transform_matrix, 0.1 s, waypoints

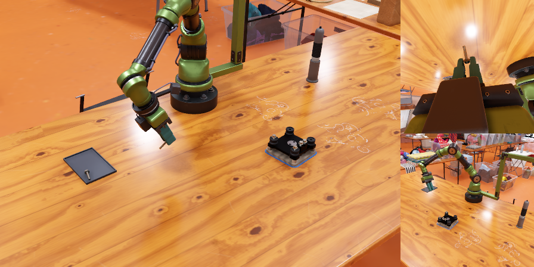R 270 -281 100, 2 44 -90, -100 3 -1, 14. Camera 1199 -852 815, -68 50 -54, 59 81 1
matrix: -0.026 -0.999 0.022 0.270 -0.895 0.033 0.444 -0.281 -0.445 -0.008 -0.896 0.100; gripper: 0.014

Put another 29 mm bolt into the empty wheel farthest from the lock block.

matrix: -0.048 -0.998 0.039 0.282 -0.856 0.062 0.514 -0.255 -0.515 -0.009 -0.857 0.105; gripper: 0.000
